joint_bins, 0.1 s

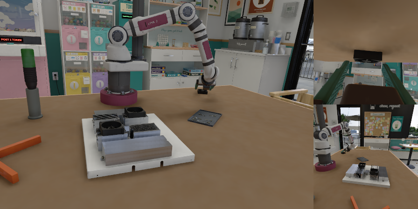R joints -66 63 94 64 71 7, -9 492 32, -74 45 -50, -52 -86 0, 69. Camera 949 -277 298, -85 43 -30, 43 90 5

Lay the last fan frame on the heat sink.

127 130 127 130 127 128 220
